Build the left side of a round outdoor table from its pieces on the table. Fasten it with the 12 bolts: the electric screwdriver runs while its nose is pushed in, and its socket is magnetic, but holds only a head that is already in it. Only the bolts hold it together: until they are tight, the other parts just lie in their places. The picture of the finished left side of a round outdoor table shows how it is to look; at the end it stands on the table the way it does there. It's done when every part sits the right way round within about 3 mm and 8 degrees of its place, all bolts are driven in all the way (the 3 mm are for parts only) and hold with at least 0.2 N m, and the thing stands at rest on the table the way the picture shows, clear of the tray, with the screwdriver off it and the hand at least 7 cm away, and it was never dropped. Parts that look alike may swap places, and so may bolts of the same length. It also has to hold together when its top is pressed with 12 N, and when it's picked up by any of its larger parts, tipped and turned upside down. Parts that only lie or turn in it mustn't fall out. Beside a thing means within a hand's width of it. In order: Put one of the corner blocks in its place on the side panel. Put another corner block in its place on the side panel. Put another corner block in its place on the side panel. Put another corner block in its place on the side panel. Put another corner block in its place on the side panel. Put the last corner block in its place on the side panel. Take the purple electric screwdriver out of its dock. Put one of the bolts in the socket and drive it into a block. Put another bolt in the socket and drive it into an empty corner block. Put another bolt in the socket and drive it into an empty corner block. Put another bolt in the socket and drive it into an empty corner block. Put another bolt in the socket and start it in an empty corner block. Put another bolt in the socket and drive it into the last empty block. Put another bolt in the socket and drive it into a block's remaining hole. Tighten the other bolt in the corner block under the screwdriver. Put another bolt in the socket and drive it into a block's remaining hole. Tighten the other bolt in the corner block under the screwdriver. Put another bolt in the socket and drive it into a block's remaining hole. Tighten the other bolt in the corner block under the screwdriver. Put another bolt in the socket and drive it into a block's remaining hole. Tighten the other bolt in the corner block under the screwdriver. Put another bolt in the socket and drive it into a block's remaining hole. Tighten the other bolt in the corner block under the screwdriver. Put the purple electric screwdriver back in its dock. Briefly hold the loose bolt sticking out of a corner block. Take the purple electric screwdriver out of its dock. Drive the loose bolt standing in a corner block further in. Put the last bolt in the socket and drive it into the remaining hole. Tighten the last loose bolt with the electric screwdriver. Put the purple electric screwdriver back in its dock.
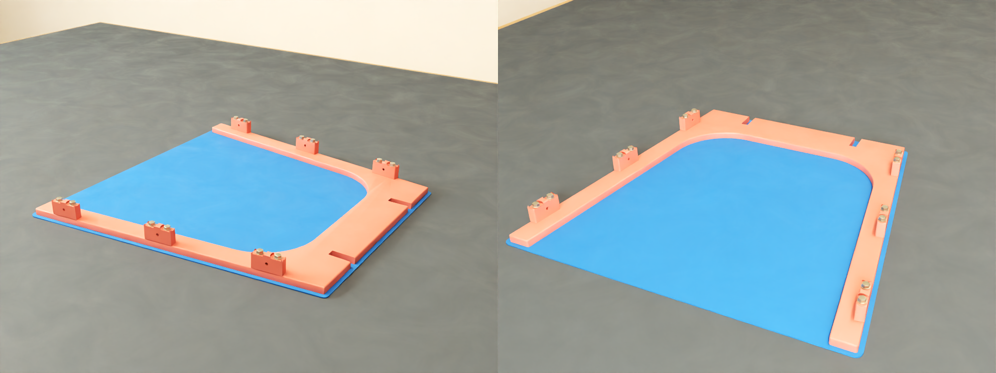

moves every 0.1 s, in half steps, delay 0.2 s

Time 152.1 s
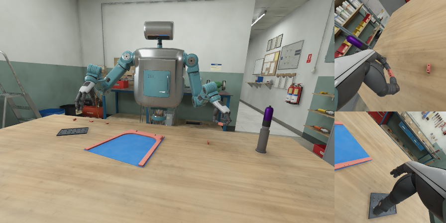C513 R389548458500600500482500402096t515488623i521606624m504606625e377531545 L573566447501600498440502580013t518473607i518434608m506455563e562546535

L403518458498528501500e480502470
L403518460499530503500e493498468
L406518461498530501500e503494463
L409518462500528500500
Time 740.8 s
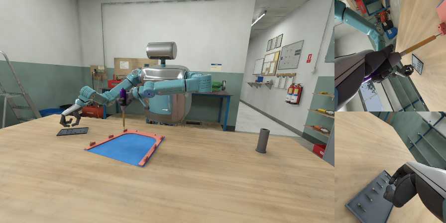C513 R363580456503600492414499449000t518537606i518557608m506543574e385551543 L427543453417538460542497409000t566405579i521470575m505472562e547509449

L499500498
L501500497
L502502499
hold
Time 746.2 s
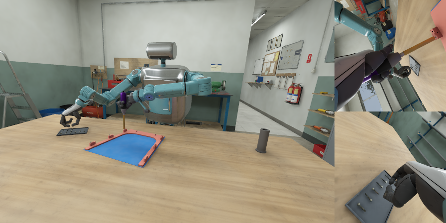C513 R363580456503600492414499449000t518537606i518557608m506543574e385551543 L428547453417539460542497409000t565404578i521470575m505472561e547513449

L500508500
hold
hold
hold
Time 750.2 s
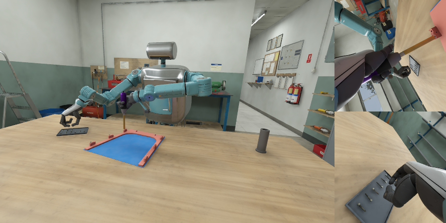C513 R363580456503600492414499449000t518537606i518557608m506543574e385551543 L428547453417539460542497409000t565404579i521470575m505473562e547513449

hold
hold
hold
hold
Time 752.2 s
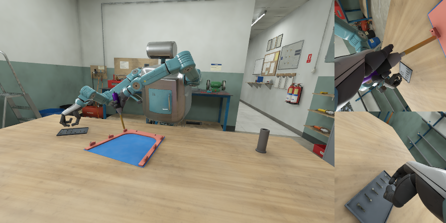C513 R363581456503600492414499449000t518537606i518557608m506543574e385552543 L418551460431554452537469412000t566404579i521470575m505473562e521483457

L511470495508500512500
L508472494508500514500
L504480494507500510500
hold
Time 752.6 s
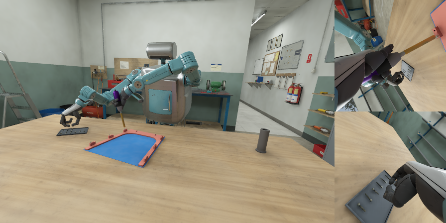C513 R363580456503600492414499449000t518537606i518557608m506543574e385551543 L420547458427551454539475411000t566404579i521470575m505473562e528486454

hold
L501498502
hold
hold
hold
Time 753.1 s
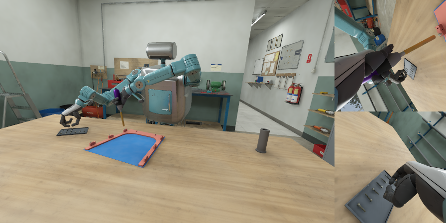C513 R363580456503600492414499449000t518537606i518557608m506543574e385551543 L420545458426550455539477411000t566404579i521470575m505473562e529487454

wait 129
R501502497
R505506491500498500500
R506514484500494500500
R506524480500494500500
R504528481500494500500
R504522489
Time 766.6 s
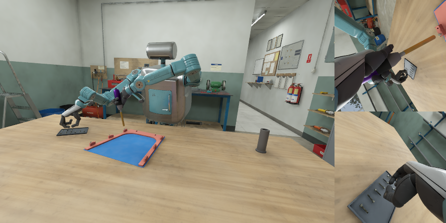C513 R364583453503600492415499447000t518537606i518557608m506543574e387552541 L420545458426550455539477411000t566404579i521470575m505473562e529487454

R501514497
R500508500498500501500
hold
hold
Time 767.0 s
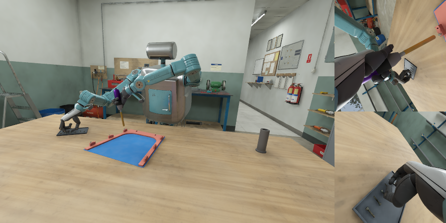C513 R365587451504600492416499445000t518537606i518557608m506543574e388553541 L420545458426550455539477411000t566404579i521470575m505473562e529487454

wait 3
R500502500
R500504500
R500506500
R500506500
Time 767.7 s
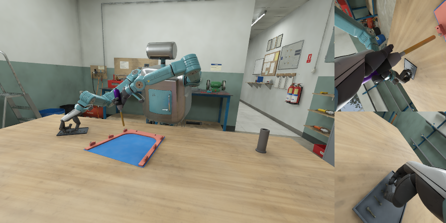C513 R364587451503600492416498445000t518537606i518557608m506543574e388553541 L420545458426550455539477411000t566404579i521470575m505473562e529487454

R500508500
R501508502
R500500500
hold
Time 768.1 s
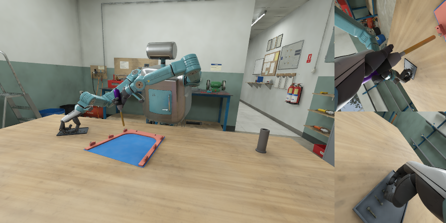C513 R364588451503600492416498445000t518537606i519557607m506543574e388553541 L420545458426550455539477411000t566404579i521470575m505473562e529487454

R500500500i500500501
hold
Ri500500501
hold
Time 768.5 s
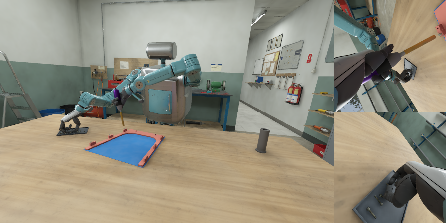C513 R365588451503600492416498445000t518537606i518557608m506543574e388553541 L420545458426550455539477411000t566404579i521470575m505473562e529487454

hold
Ri500499500
Rt500504500i500495499
R500502500
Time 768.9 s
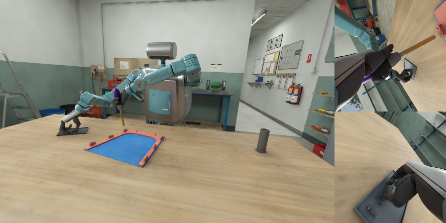C513 R365588451503600492416498445000t518537606i519557608m506543574e388553541 L420545458426550455539477411000t566404579i521470575m505473562e529487454

Rt500504500i501495499
R501504502t500504500i500497500
Rt500500499i500499499
Rt501502498i501497498m500501499
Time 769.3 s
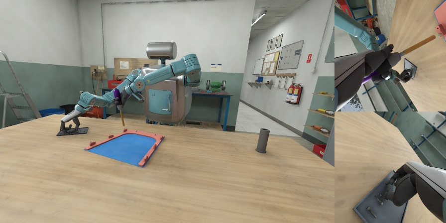C513 R365588451503600492416498445000t518540606i519553608m506543574e388553541 L420545458426550455539477411000t566404579i521470575m505473562e529487454

Rt501504497i501495497m500500497
Ri501495497
R500504500m500500497
Rm500500497
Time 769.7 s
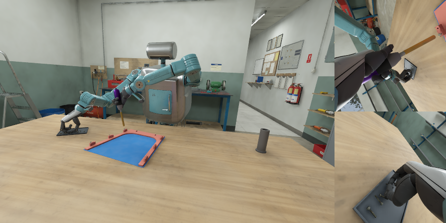C513 R365588451503600492416498445000t518540606i519553608m506543572e388553541 L420545458426550455539477411000t566404579i521470575m505473562e529487454

Rm500500497
Rm500500497
Rm500500497
Rm500500497e522518495
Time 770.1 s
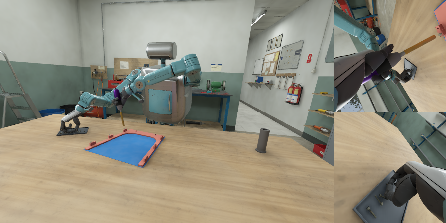C513 R365588451503600492416498445000t518540606i519553608m506543568e388553541 L420545458426550455539477411000t566404579i521470575m505473562e529487454

Rm500500497
R501502502
R501500502m500501498
R500496500
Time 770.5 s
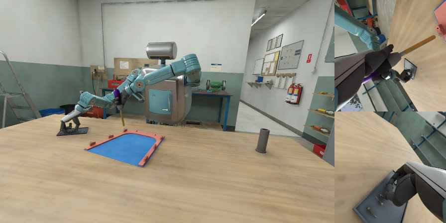C513 R364588451503600492416498445000t518540606i519553608m507543564e391555540 L420545458426550455539477411000t566404579i521470575m505473562e529487454

R500490500m500501499
R500486500
R500486500i501495497
R502488499
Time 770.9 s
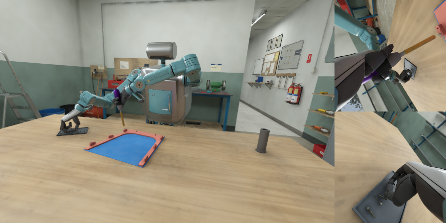C513 R364586451503600492416498445000t518540606i519553608m507545563e390555540 L420545458426550455539477411000t566404579i521470575m505473562e529487454

R502492499
hold
hold
hold
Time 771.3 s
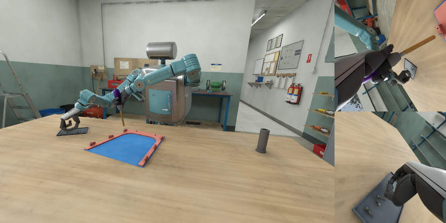C513 R365585451503600492416498445000t518540606i519553608m507545563e390554540 L420545458426550455539477411000t566404579i521470575m505473562e529487454

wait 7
R500498500 L500496500
R500492500 L500486500
R500486500 L500472500
R503476503500496504500 L497452503503502501500
R509468505499492507500 L493434505504502505500
R518462505497486512500 L487424510507504510500
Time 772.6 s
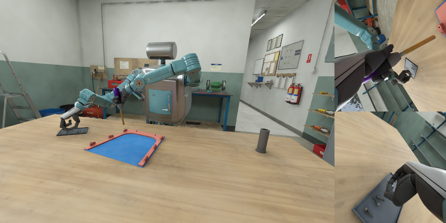C513 R365583451503600492417498445000t518540606i519553608m507545563e390554540 L420541458426550455539477411000t566404579i521470575m505473562e530486454

R522458506495480518500 L479422516509506516500e507508497
R529458507494476522500 L473430518511508519500
R532462508496474526500 L471442519511508519500
R535468509496474526500 L479462516510506517500
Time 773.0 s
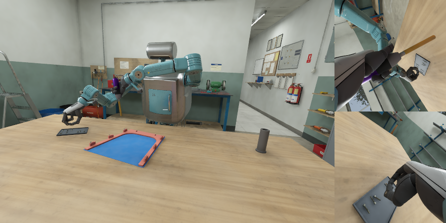C513 R368574452493599489425487436000t518540606i519553608m507545563e388553543 L416525461420545460537486408000t566404579i521470575m505473562e532487453

R535470509495474524500 L485476511508504512500
R533478511495472524500 L492492506
R533486510494472527500 L497504503501502502500
R533492510494472527500 L499506503
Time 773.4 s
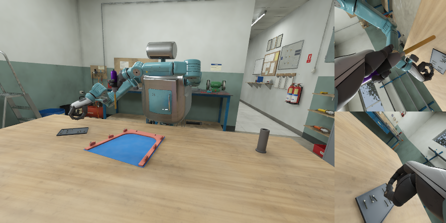C513 R375567454477596482443472423000t518540606i519553608m507545563e385554549 L411518464414538466535495406000t566404579i521470575m505473562e531493452

R533494511496472526500
R532498512495474524500 L501498502500500500500
R531502510493474525500
R531502510494472527500e481496532
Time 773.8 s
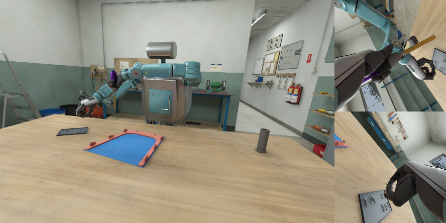C513 R382565456463589473467460415000t518540606i519553607m507545563e383555556 L411519464413537467534496406000t566404579i521470575m505473562e531494452

R532502512496472526500
R531502510495472524500
R531500510495472524500
R531502510493474525500
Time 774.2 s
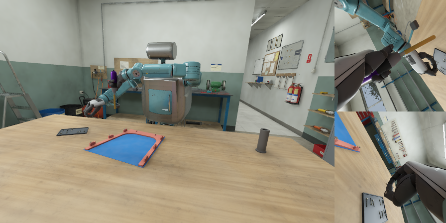C513 R388565457454579461493453412000t518540606i519553607m507545563e380554563 L411519464413537467534496406000t566404579i521470575m505473562e531495451

R529504511494474527500
R529504511496472526500
R529504511496472526500
R529502511493472525500
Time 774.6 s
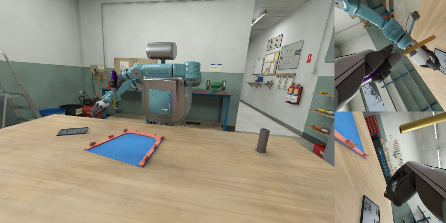C513 R394565459448568448520450415000t518540606i519553607m507545563e378553569 L411519464413537467534496406000t566404579i521470575m505473562e531495452

R529502511493472525500
R530502513496472526500
R532502512496474526500
R531504510493474525500
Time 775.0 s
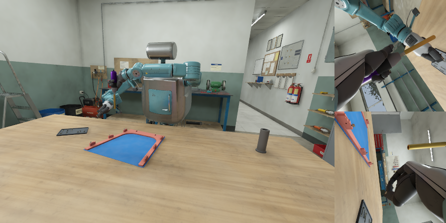C513 R401565461449556435546454424000t518540606i519553607m507545563e376550574 L411519464413537467534496406000t566404579i521470575m505473562e531495452

R529506511493472525500i501495497
R527504512496472526500t500504498
R526500510496472526500
R528498509493472525500
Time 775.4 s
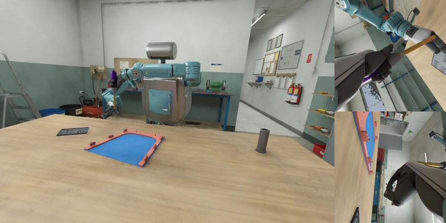C513 R407565463454543423568462437000t518540606i519553607m507545563e374548577 L411519464413537467534496406000t566404579i521470575m505473562e531495452

R528498509493472525500
R528496509496474526500
R527494508496474526500
R526492508493472525500
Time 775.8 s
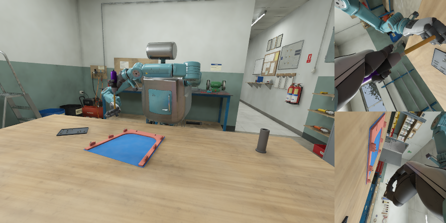C513 R414564465463532413586475455000t518540606i519553607m507545563e372544578 L411519464413537467534496406000t566404579i521470575m505473562e531495452

R524492509493472525500
R521494508497476523500
R520494506497480519500
R513496505498484514500
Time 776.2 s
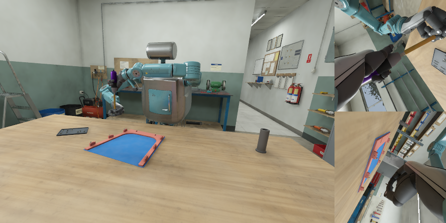C513 R420562466476522406596491473000t518540606i519552607m507545563e369538577 L411519464413537467534496406000t566404579i521470575m505473562e531495452

R509498505498490510500
R505498502
R503498501500498500500
hold
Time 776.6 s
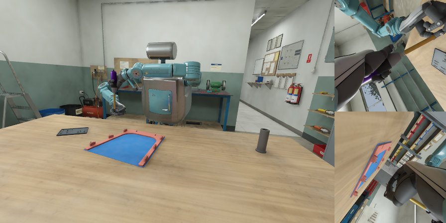C513 R423562467483519403599500483000t518540606i519552607m507545563e368536576 L411519464413537467534496406000t566404579i521470575m505473562e531495452

hold
hold
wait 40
L498500501502504499500
L497500503502508499500
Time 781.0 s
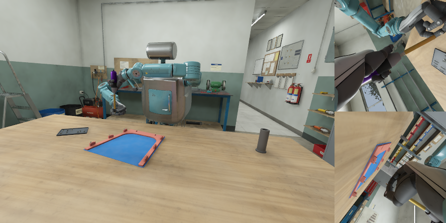C513 R423561467484519403599500484000t518540606i519552607m507545563e368535576 L411519464413537467534496406000t566404579i521470575m505473562e531495452

L497504503499510498500
R500500500 L499504503500510500500
L499506503
L500508500
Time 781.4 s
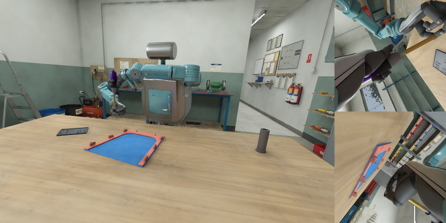C513 R423561467484519403599500484000t518540606i519552607m507545563e368535576 L410519465412537472529495404000t566404579i521470575m505473562e529500451

L500506500499500498500
R500500500 L502504499
hold
L500500500
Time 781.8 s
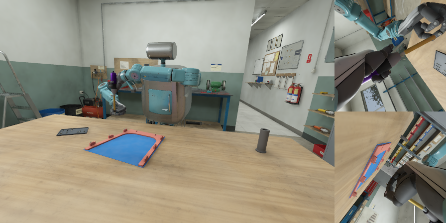C513 R423561467484519403599500484000t518540606i519552607m507545563e368535576 L410521465411537473527496404000t566404579i521470575m505473562e529502451

hold
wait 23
Rt499504498
hold
hold
